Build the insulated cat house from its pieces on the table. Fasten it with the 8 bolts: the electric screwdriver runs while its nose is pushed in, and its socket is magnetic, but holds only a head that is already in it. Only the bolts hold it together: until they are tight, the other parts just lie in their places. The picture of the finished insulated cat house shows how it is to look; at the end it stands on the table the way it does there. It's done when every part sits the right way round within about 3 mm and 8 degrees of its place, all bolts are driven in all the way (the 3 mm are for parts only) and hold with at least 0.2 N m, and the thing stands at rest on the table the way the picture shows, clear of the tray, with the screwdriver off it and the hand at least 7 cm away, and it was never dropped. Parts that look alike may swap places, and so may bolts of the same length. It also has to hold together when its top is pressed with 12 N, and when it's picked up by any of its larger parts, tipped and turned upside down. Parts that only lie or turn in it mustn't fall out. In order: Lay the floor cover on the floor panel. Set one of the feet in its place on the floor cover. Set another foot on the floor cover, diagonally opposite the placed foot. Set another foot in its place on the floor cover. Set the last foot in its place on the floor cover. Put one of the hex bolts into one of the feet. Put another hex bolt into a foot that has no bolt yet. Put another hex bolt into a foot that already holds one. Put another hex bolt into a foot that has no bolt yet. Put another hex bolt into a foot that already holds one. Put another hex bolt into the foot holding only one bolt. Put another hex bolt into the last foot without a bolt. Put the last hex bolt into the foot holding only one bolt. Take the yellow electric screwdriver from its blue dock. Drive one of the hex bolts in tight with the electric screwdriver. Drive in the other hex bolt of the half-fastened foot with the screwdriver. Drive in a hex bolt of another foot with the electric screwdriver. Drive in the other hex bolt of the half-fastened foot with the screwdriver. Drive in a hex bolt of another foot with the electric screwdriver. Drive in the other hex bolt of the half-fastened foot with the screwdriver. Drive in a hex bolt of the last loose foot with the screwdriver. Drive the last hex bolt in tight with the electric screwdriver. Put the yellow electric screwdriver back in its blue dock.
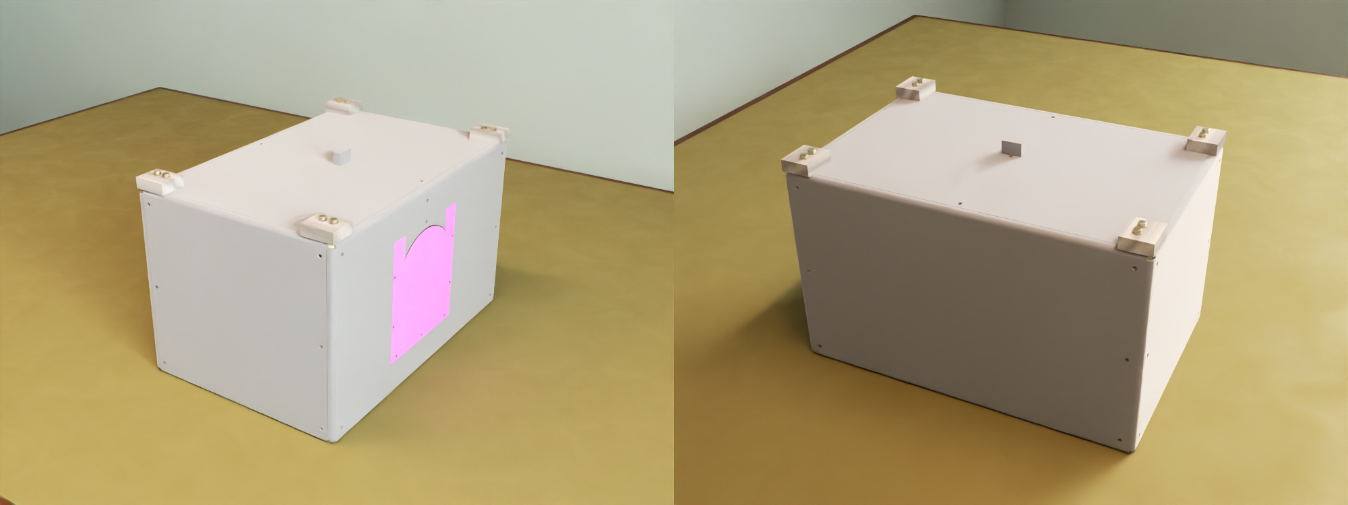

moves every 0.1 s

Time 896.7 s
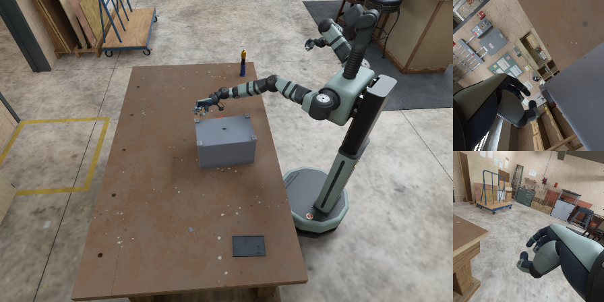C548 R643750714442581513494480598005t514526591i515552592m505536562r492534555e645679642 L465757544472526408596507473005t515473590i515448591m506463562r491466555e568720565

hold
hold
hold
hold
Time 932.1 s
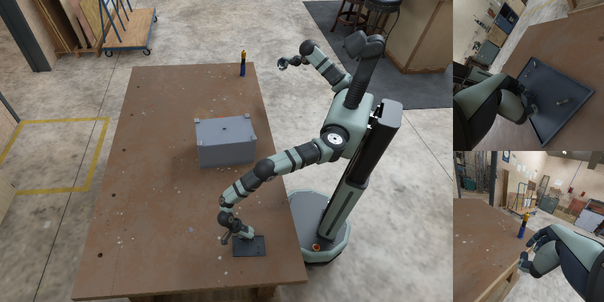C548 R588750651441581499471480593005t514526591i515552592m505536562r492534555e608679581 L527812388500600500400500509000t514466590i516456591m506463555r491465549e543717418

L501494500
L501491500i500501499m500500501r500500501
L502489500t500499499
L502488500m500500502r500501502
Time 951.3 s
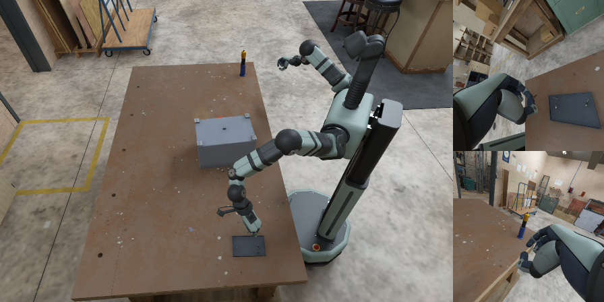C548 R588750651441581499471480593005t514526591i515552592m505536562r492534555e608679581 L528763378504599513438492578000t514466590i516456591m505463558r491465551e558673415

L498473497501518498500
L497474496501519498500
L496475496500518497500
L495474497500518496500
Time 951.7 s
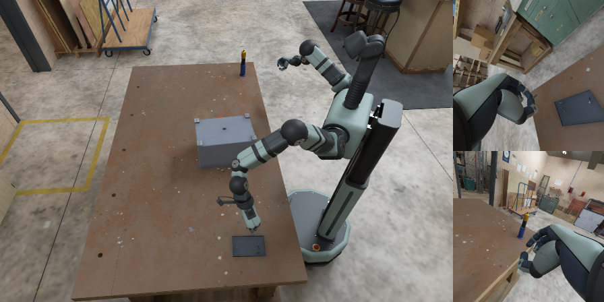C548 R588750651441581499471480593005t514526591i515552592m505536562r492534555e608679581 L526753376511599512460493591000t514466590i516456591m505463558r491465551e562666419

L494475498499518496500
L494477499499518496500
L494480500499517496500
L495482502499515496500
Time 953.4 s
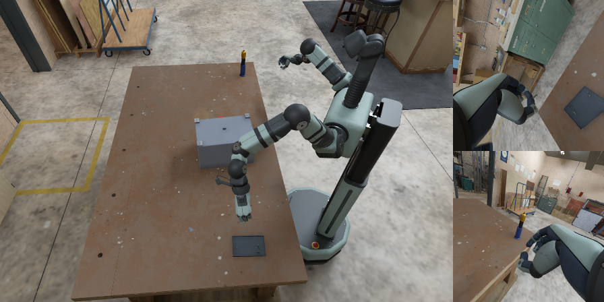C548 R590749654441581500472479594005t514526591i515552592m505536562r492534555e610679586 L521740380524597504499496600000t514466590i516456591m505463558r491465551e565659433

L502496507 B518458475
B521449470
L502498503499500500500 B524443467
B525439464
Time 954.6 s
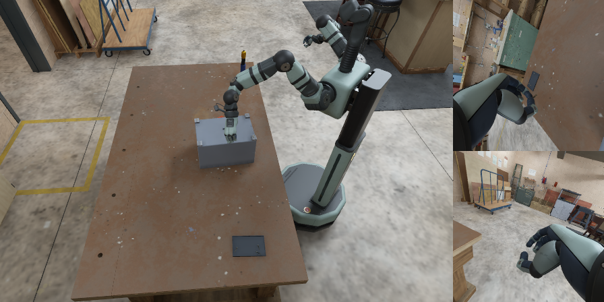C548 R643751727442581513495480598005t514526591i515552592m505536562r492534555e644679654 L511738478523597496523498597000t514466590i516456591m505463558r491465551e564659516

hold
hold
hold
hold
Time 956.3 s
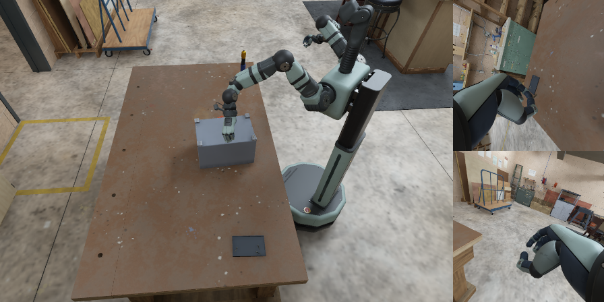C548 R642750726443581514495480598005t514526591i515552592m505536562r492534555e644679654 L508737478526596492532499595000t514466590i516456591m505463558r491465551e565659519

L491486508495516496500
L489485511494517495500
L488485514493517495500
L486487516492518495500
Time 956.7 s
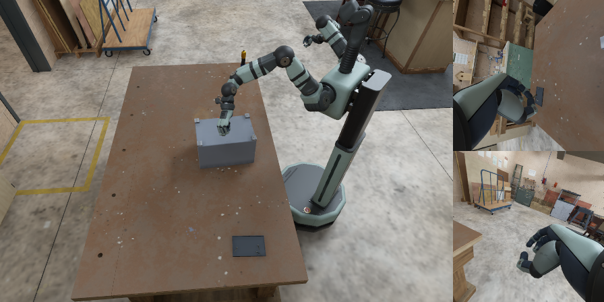C548 R642750726443581514495480598005t514526591i515552592m505536562r492534555e644679654 L504731482529593477554504584000t514466590i516456591m505463558r491465551e566658526

L486490517492517495500
L486493518491516495500
L485495520491516495500
L484497522491516495500
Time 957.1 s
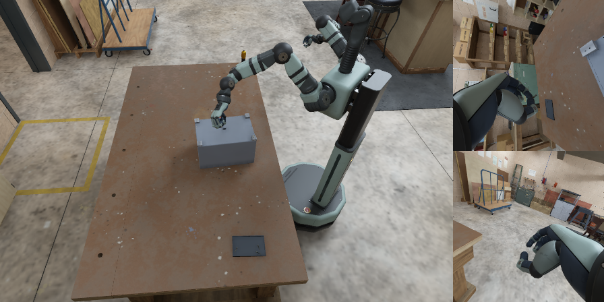C548 R642750726443581514495480598005t514526591i515552592m505536562r492534555e644679654 L497727489528587459573509568000t514466590i516456591m505463558r491465551e566659535

L483498523490516495500
L483500524489516495500
L484500525489515496500
L484502528489515496500
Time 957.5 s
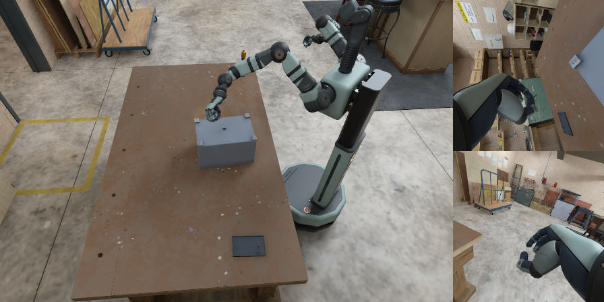C548 R642750726443581514495480598005t514526591i515552592m505536562r492534555e644679654 L490727498523579443586511551000t514466590i516456591m505463558r491465551e565664545

L484504529489515496500
L483506530488515496500
L481507531487515496500
L481510531487514496500
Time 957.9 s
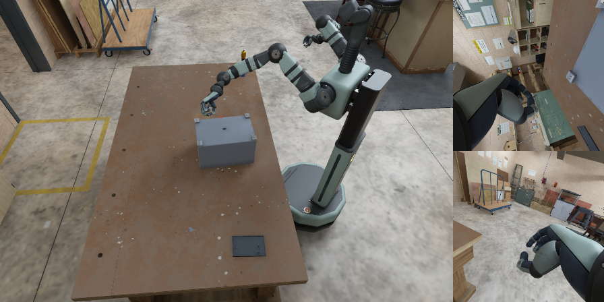C548 R642750726443581514495480598005t514526591i515552592m505536562r492534555e644679654 L483728510513566426595513529000t514466590i516456591m505463558r491465551e564672556

L482514530488514497500
L483517530488514497500
L483517531487514497500
L483518530487513497500
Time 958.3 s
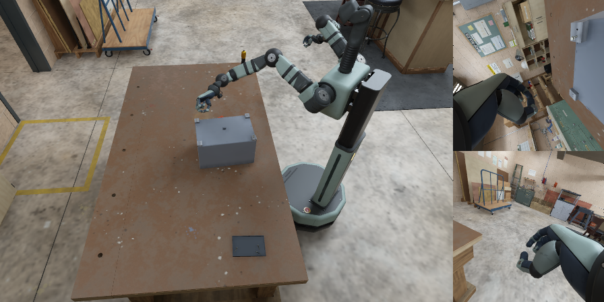C548 R642750726443581514495480598005t514526591i515552592m505536562r492534555e644679654 L473735524498549413599510504000t514466590i516456591m505463558r491465551e562683565

L483519529487513497500
L485521526488512497500
L487525523488512497500
L490527519489511498500
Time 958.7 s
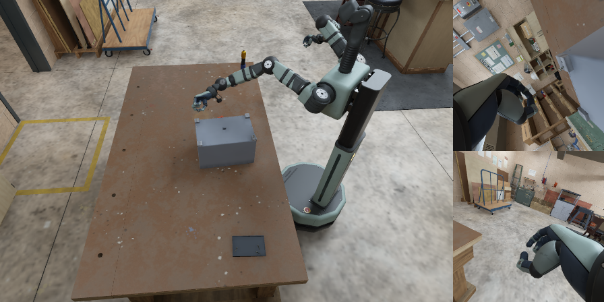C548 R642750726443581514495480598005t514526591i515552592m505536562r492534555e644679654 L467742535486535407599506487000t514466590i516456591m505463558r491465551e561698571

L494527515491510498500
L496524509493507499500
L497521504495505499500
L498516500
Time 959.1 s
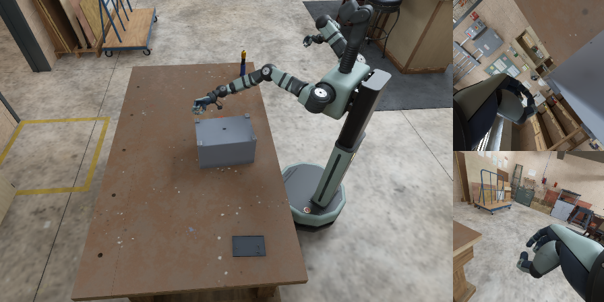C548 R642750726443581514495480598005t514526591i515552592m505536562r492534555e644679654 L463754541475523406597500474000t514466590i516456591m505463558r491465551e561709573

L500510499499501500500
L501505498
L502501499
hold
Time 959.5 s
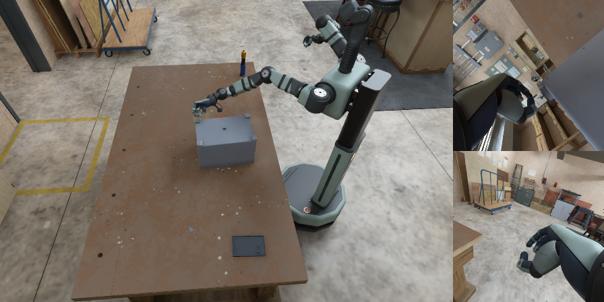C548 R642750726443581514495480598005t514526591i515552592m505536562r492534555e644679654 L463757541474521406596500473000t514466590i516456591m505463558r491465551e560712572

L501499499
hold
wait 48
L501500499
L501501499
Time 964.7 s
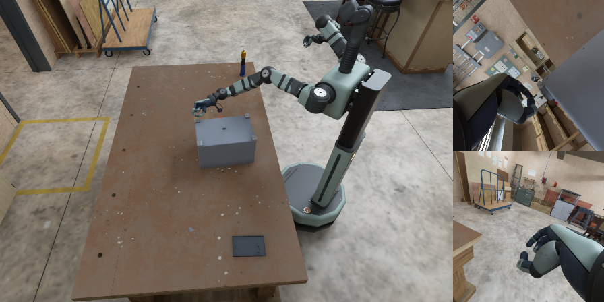C548 R642750726443581514495480598005t514526591i515552592m505536562r492534555e644679654 L463757541474522406596500473000t514466590i516456591m505463558r491465551e560712572

L502502500
L502503499
L501502499
hold
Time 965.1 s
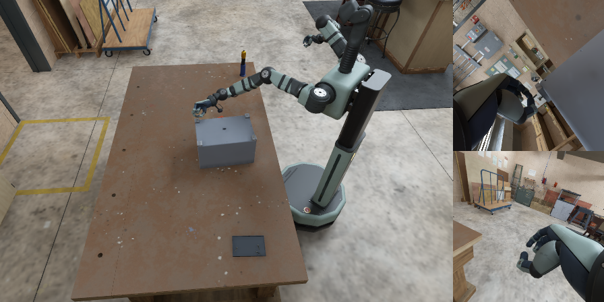C548 R642750726443581514495480598005t514526591i515552592m505536562r492534555e644679654 L463758541474522406596500473000t514466590i516456591m505463558r491465551e560712572

hold
hold
L501500499
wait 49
L501499498500500499500
L501499498499500498500
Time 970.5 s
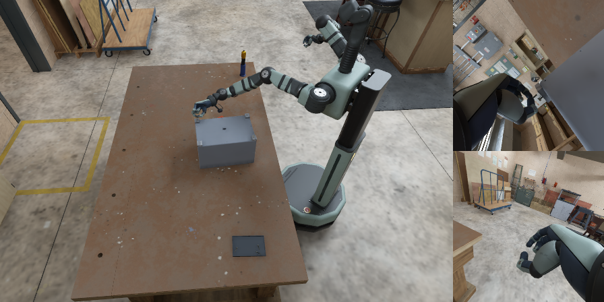C548 R642750726443581514495480598005t514526591i515552592m505536562r492534555e644679654 L463758541474522406596499473000t514466590i516456591m505463558r491465551e560712572

L501499499498500497500
L501500499498500498500
hold
hold
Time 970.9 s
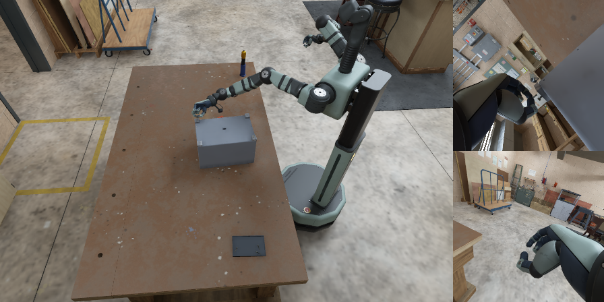C548 R642750726443581514495480598005t514526591i515552592m505536562r492534555e644679654 L463758541474520405596496473000t514466590i516456591m505463558r491465551e560713572

hold
hold
hold
L501499499
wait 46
L501499499501500501500
L501499499501500503500
hold
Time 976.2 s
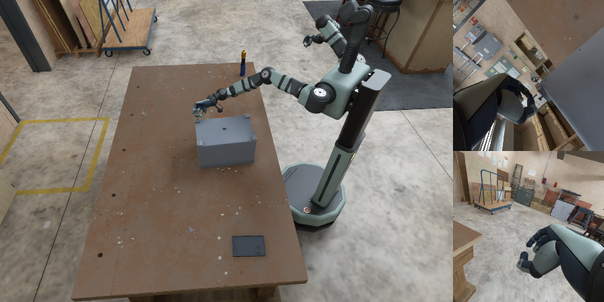C548 R642750726443581514495480598005t514526591i515552592m505536562r492534555e644679654 L463758541474520406596499473000t514466590i516456591m505463558r491465551e560713572

hold
hold
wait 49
R501501499 L501501498
R501505499 L501505498
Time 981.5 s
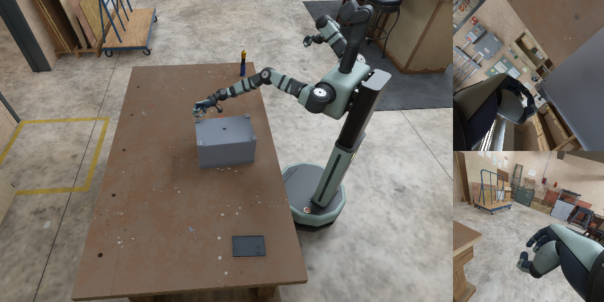C548 R642751726443581513495480598005t514526591i515552592m505536562r492534555e644679654 L463758541474520406596499473000t514466590i516456591m505463558r491465551e560713572

R500507499e499509500 L501507499
R500504499
L501501499
hold
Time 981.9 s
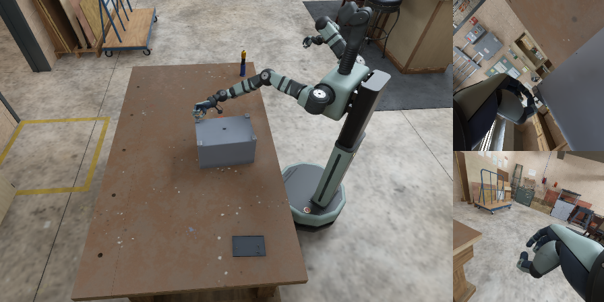C548 R642752727443581514495480598005t514526591i515552592m505536562r492534555e644681654 L463760541474520406596499473000t514466590i516456591m505463558r491465551e560715573

hold
hold
hold
hold
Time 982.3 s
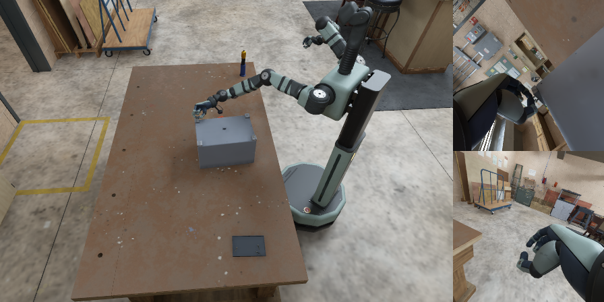C548 R642752726443581513495480598005t514526591i515552592m505536562r492534555e644681654 L463760541474520406596499473000t514466590i516456591m505463558r491465551e560715573

hold
hold
hold
hold
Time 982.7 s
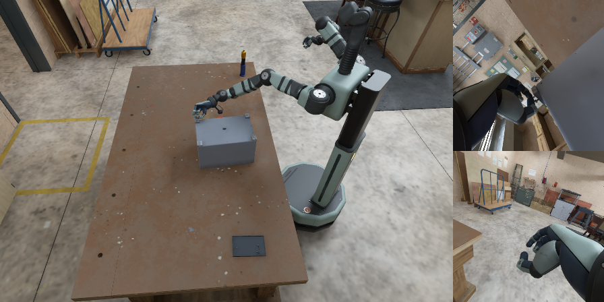C548 R642752726443581514495480598005t514526591i515552592m505536562r492534555e644681654 L463760541474520406596499473000t514466590i516456591m505463558r491465551e560715572

hold
hold
hold
hold
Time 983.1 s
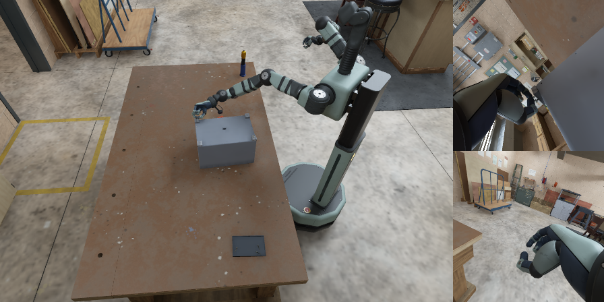C548 R642752726443581514495480598005t514526591i515552592m505536562r492534555e644681654 L463760541474520406596499473000t514466590i516456591m505463558r491465551e560715572

hold
hold
hold
hold
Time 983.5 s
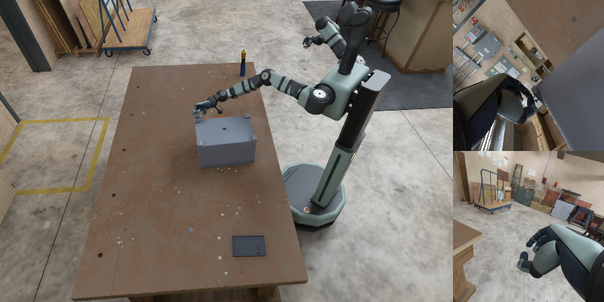C548 R642752726443581514495480598005t514526591i515552592m505536562r492534555e644681654 L463760541474520406596499473000t514466590i516456591m505463558r491465551e560715572

hold
hold
hold
hold
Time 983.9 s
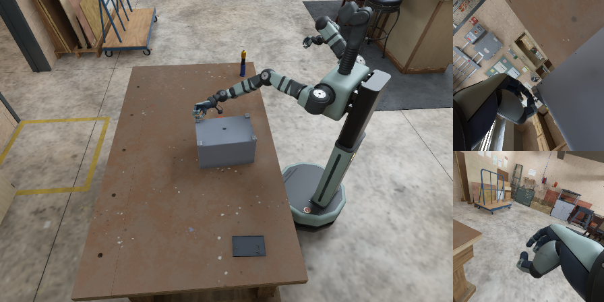C548 R642752726443581514495480598005t514526591i515552592m505536562r492534555e644681654 L463760541474520406596499473000t514466590i516456591m505463558r491465551e560715573

hold
hold
hold
hold
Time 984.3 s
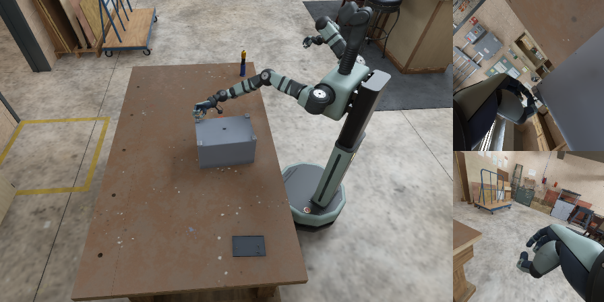C548 R642752726443581514495480598005t514526591i515552592m505536562r492534555e644681654 L463760541474520406596499473000t514466590i516456591m505463558r491465551e560715573

hold
hold
hold
hold
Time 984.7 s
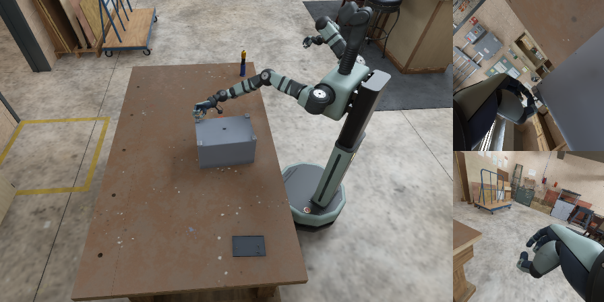C548 R642752726443581514495480598005t514526591i515552592m505536562r492534555e644681654 L463760541474520406596499473000t514466590i516456591m505463558r491465551e560715573

hold
hold
R501500499 L501500499
R501501499 L501501499
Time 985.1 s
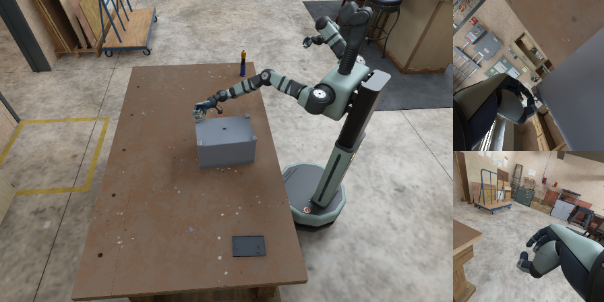C548 R642752726443581514495480598005t514526591i515552592m505536562r492534555e644681654 L463760541474520406596499473000t514466590i516456591m505463558r491465551e560715573

hold
hold
L501500498
hold
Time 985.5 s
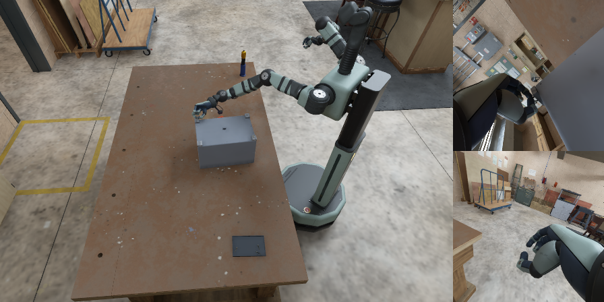C548 R642753727443581513495480598005t514526591i515552592m505536562r492534555e644681654 L463760541474520406596499473000t514466590i516456591m505463558r491465551e560716572

hold
hold
hold
hold
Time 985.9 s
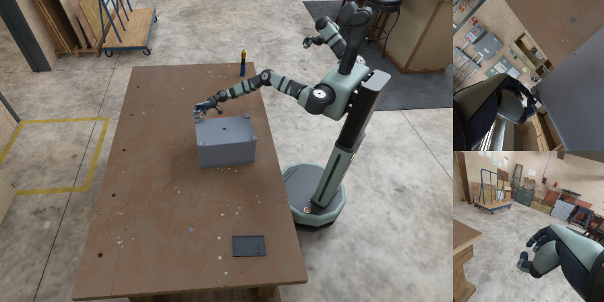C548 R642753727443581514495480598005t514526591i515552592m505536562r492534555e644681654 L463761541474520406596499473000t514466590i516456591m505463558r491465551e560716572

Lt501500500i500501500
Lt500501500i500499500
hold
hold
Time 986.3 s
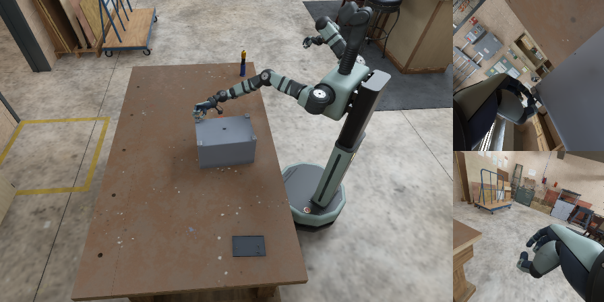C548 R642753726443581514495480598005t514526591i515552592m505536562r492534555e644681654 L463761541474520406596499473000t514467590i516455591m505463558r491465551e560716572

Lt500504500i499495500m500500502r500500502
Lt500506500i499493500m500500503r500501503
Lm500501503
Lm500500502r500500502
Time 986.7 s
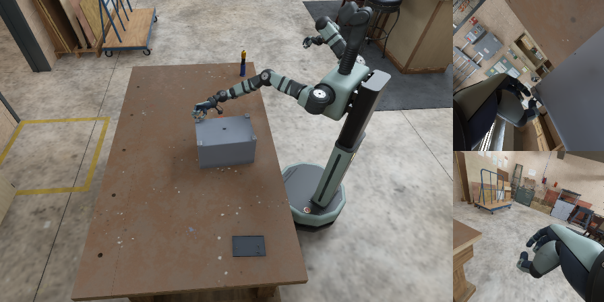C548 R642753726443581514495480598005t514526591i515552592m505536562r492534555e644681654 L463761541474520406596499473004t514472590i515448591m505464561r491466554e560716572

Lr500500501
Lm500500501
Lm500500501r500500501
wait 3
L501499500
L502498501
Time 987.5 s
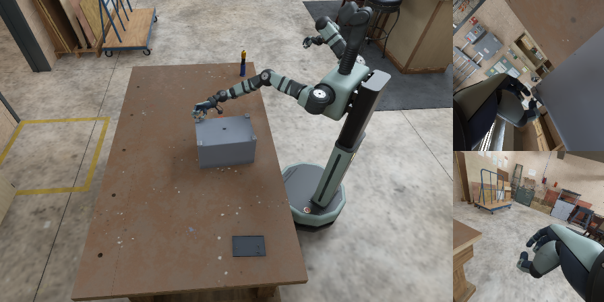C548 R642753726443581514495480598005t514526591i515552592m505536562r492534555e644681654 L463761542474520406596499473005t514473590i515448591m505464562r491466556e560716572

L503497504
L503496506
R501500498 L503493509
L503490510
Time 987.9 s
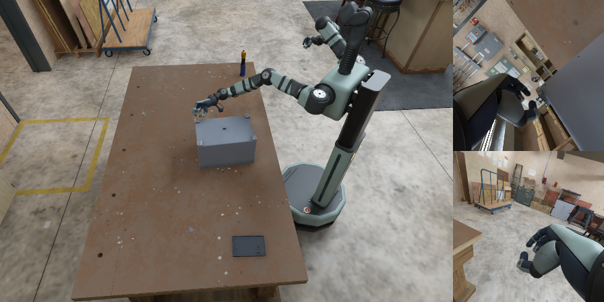C548 R642753726443581514495480598005t514526591i515552592m505536562r492534555e644681654 L464759545474520406596499473005t514473590i515448591m505464562r491466556e561715574

L503491508
hold
hold
L501499498
hold
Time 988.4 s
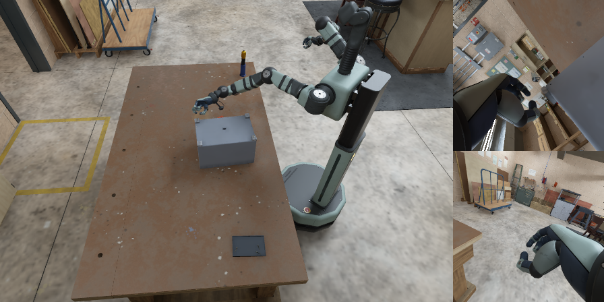C548 R642753726443581513495480598005t514526591i515552592m505536562r492534555e644681654 L465757546474520406596499473005t514473590i515448591m505464562r491466556e562714574

hold
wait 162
L501497498501499501500
L502493498503498502500
L503487497505497504500
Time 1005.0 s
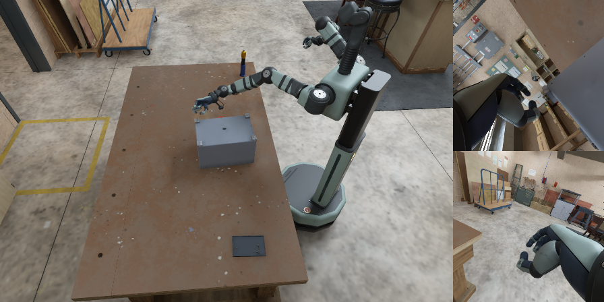C548 R642753726443581513495480598005t514526591i515552592m505536562r492534555e644681654 L465756546475521406597501474005t514473590i515448591m505464562r491466556e562713574

L504481495508495506500
L505477492510492508500
L507475488512490510500
L508478487512490510500
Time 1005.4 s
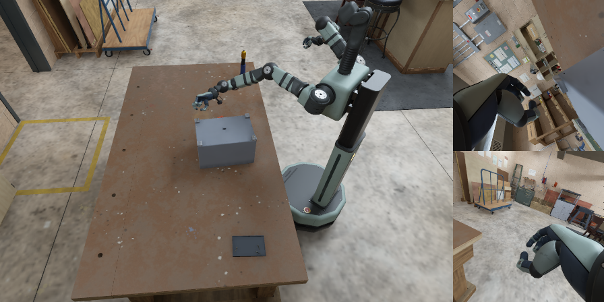C548 R642753726443581514495480598005t514526591i515552592m505536562r492534555e644681654 L466749544480530407598512483005t514473590i515448591m505464562r491466556e563706574

L510483486513489510500
L511487486513489510500
L511489486512489511500t501496499i501503499m500500499r500500499
L512490484512489511500t501491497i501508497m500500497r500500497
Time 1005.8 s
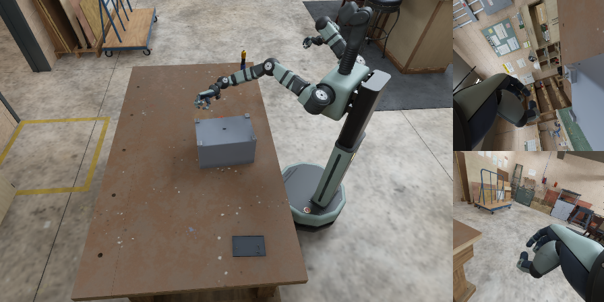C548 R642753726443581514495480598005t514526591i515552592m505536562r492534555e644681654 L471742539490546412595530504004t514473590i515448591m505464562r491466556e563699572

L512492483512488511500t501487494i502511494
L513493482512488510500t501490495i502509495m500500497
L513495482511488510500t499506503i499495503m500500502r500500502
L513496481511488510500m500500502
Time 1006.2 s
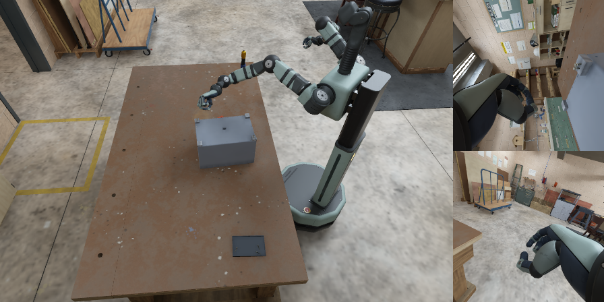C548 R642753726443581514495480598005t514526591i515552592m505536562r492534555e644681654 L476740532496559420587541526000t515465587i517455588m505464559r491466553e562693569

L514499480511488510500m500500503
L514499480511488511500t500503501
L514500480511488511500
L514501480511487510500
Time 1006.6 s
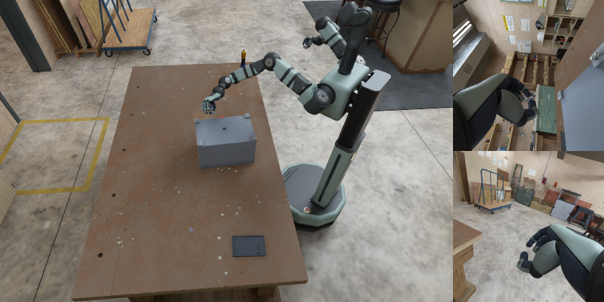C548 R642753726443581514495480598005t514526591i515552592m505536562r492534555e644681654 L482740525498571430574548547002t514471590i515450591m505464562r491466555e561687564

L515502478511487510500
L515504478511487510500
L514504478510487510500
L514505478510486509500
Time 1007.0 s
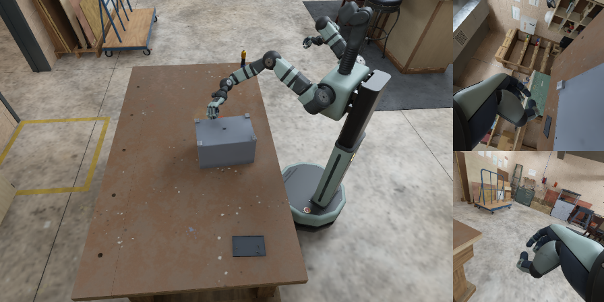C548 R642753726443581514495480598005t514526591i515552592m505536562r492534555e644681654 L487742517500581442556549567002t515471590i515449591m505464562r491466555e560681558

L514505477510486509500
L515504477510486509500
L516505477509486509500
L517506476509485509500
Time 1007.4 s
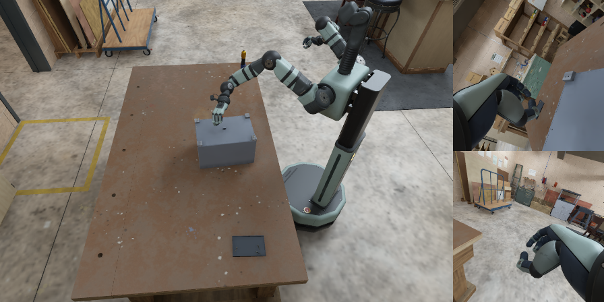C548 R642753726443581513495480598005t514526591i515552592m505536562r492534555e644681654 L492744509499588452537545581002t515471590i515449591m505464562r491466555e558677549

L516508477509485509500
L516510477509485509500
L516512476509485508500
L516513475509485508500
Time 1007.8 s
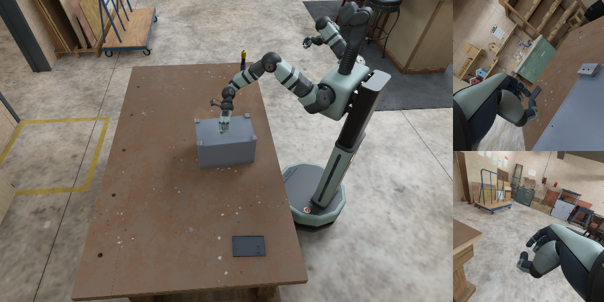C548 R642753726443581513495480598005t514526591i515552592m505536562r492534555e644681654 L500749499496594465510535593002t515471590i515449591m505464562r491466555e556673538

L516513476508484508500e498499480
L517513476508484507500
R501499500 L517513475508484506500
L517514474508483506500
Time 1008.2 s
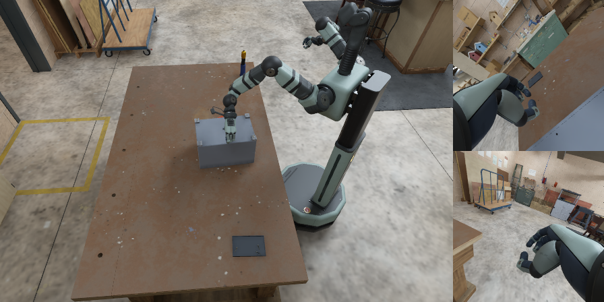C548 R642753726443581514495480598005t514526591i515552592m505536562r492534555e644682654 L505754490493596474487525596002t515471590i515449591m505464562r491466555e555672528

L517514476508483506500
L516516476507483506500
L515518474507482505500
L515520474507482504500
